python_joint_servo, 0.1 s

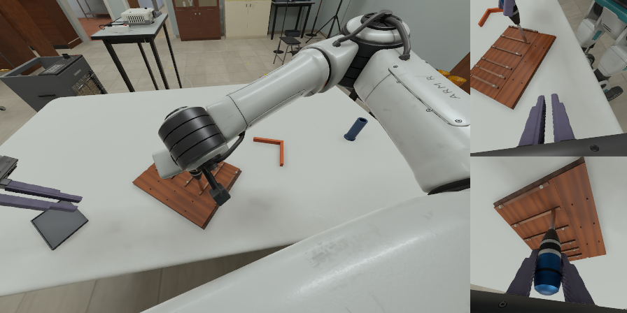R joints 101 18 -97 124 -118 87 -79, 431 -7 159, 56 7 -83, -13 99 0, 37. L joints 69 70 -69 88 123 -87 88, 428 297 133, -12 -63 -77, -96 28 -8, 12. Torso joints 299. Base. Head -20 50. Camera 142 -26 504, 60 -22 -77, -34 -94 0
right.servo_j([1.754, 0.314, -1.696, 2.167, -2.052, 1.518, -1.373])
right.gripper.move(0.037)
left.servo_j([1.206, 1.227, -1.200, 1.542, 2.145, -1.523, 1.538])
left.gripper.move(0.012)
torso.move(0.299)
base.move(0.000, 0.000, 0.000)
head.move(-0.348, 0.874)

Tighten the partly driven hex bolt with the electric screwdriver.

right.servo_j([1.749, 0.312, -1.703, 2.164, -2.056, 1.516, -1.373])
right.gripper.move(0.027)
left.servo_j([1.206, 1.226, -1.200, 1.540, 2.145, -1.524, 1.538])
